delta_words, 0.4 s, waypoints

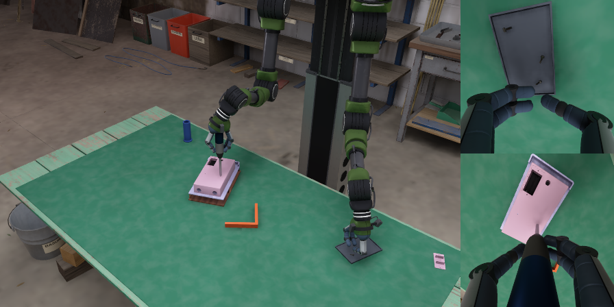R -55 1001 1563, 0 100 0, 95 0 30, 26, tips 0 -25 145, 12 18 146, -12 19 146. L 433 1187 1168, -9 99 9, 25 11 -96, 9, tips 0 14 129, 12 -12 131, -12 -13 131. Base. Camera 1231, -1 55 84, 100 1 0

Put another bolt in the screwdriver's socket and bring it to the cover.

R left 2 near 3 tipaway 0 close 15t500521493i500481492m500485495 L right 0 close 1t500500500i500500500m500501500 B500500500
